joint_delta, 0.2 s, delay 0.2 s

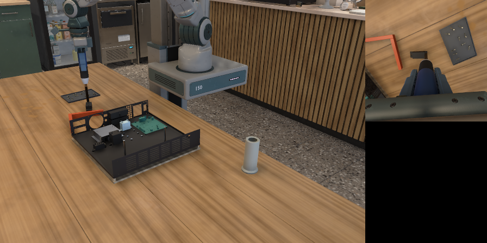R joints 69 39 -58 112 41 54 -39, -121 -426 931, 0 0 -100, -95 32 0, 33. Torso joints 505. Base. Camera 1146 -868 1304, -72 54 -43, 59 80 0

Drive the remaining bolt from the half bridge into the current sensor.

R498491502504491495479490 B500500500
